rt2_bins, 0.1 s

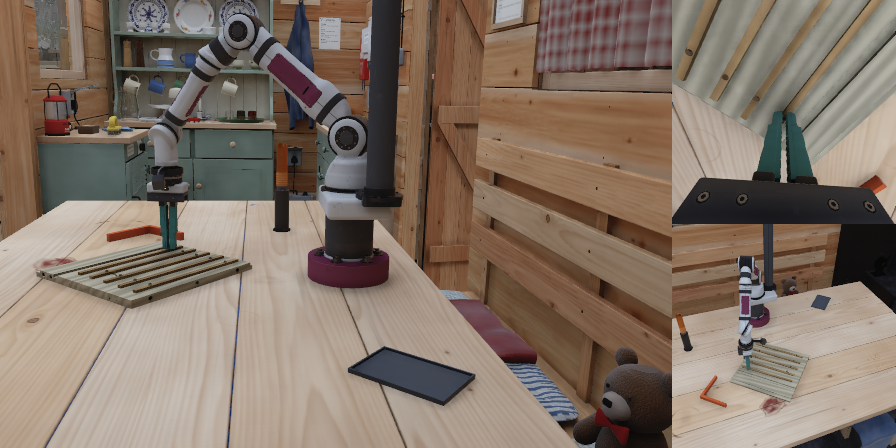R 385 -154 794, 0 0 -100, 98 -17 0, 5. Camera 188 1221 1149, -13 -97 -22, -99 12 2

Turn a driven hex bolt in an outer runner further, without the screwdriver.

0 128 128 128 128 128 130 255
